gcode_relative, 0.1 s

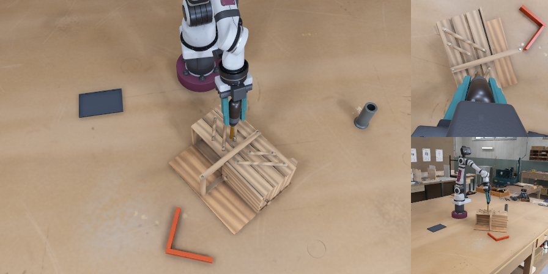R 354 51 243, 21 3 -98, 20 -98 1, 33. Camera 879 -82 1090, -49 5 -87, 13 99 -1

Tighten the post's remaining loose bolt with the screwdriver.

G91 G1 X-0.5 Y-1.3 Z2.1 A0.0 B0.0 C0.0 S0.0
